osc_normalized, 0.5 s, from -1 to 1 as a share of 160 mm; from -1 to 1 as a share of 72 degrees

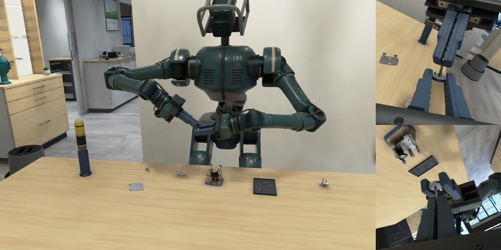R 450 -79 215, 0 81 -58, -94 20 28, 2. L 442 -65 183, -3 -97 -22, -97 -2 22, 18. Base. Camera 1529 118 530, -94 -19 -28, -19 98 -3

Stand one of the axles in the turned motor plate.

[0.000, 0.000, 0.000, 0.000, 0.000, 0.000, 1.00, -0.001, 0.007, 0.006, 0.000, 0.000, 0.000, 0.45, 0.000, 0.000, 0.000]
